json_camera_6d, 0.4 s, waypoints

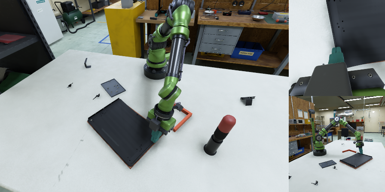R 44 170 559, -17 83 53, -72 -47 51, 0. Camera 542, -2 -73 -69
{"arm": {"position": [0.044, 0.170, 0.559], "rotation": [-0.671, 0.295, -0.681, -0.723, -0.467, 0.509], "gripper": 0.000}}

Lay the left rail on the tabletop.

{"arm": {"position": [0.044, 0.170, 0.559], "rotation": [-0.671, 0.296, -0.680, -0.722, -0.467, 0.510], "gripper": 0.009}}
